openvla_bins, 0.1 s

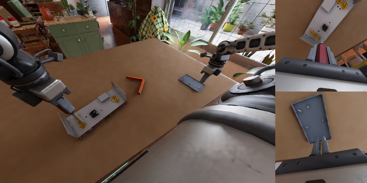R 408 -66 578, -1 64 77, 82 -43 37, 6. L -240 51 305, 1 65 76, 93 27 -24, 28. Base. Head -33 50. Camera 448, 0 -64 -77

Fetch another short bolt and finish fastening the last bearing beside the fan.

128 128 128 128 105 101 19 128 128 128 128 128 128 0 128 128 128 128 128
